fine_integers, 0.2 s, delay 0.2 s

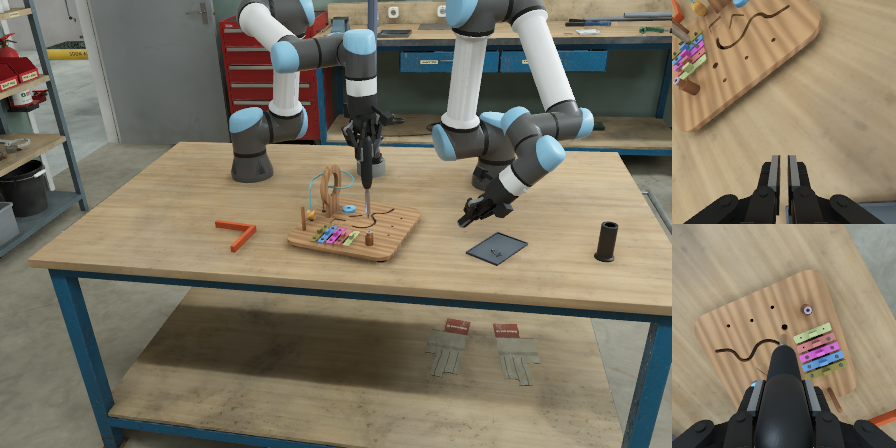R 481 63 263, 1 2 -100, 82 -58 -1, 30. L 491 334 80, -13 -65 -75, -69 60 -41, 6. Camera 1915 318 796, -87 -21 -46, -21 98 -5
48133,6333,26254,-27774,-14407,-204,3009,49084,33372,7998,9216,-24643,8539,601

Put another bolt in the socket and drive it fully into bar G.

49195,1873,24540,-28596,-12846,-293,2057,51523,36817,7047,4975,-29344,4912,800
